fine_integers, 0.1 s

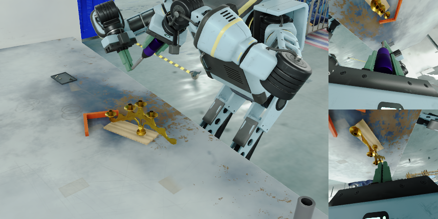R 463 -36 967, -9 58 -81, -99 -15 0, 2. L 444 87 1072, 11 -71 -70, 79 -36 49, 36. Base. Camera 1000 1012 1442, -48 -73 -48, -84 54 1
46264,-3618,96688,-20187,17338,6515,179,44437,8680,107174,20922,10988,-3220,3648,0,0,0

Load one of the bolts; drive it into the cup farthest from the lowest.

46203,-3511,96824,-20166,17274,6569,0,44415,8536,107176,21184,10440,-2936,31,-4,3,0
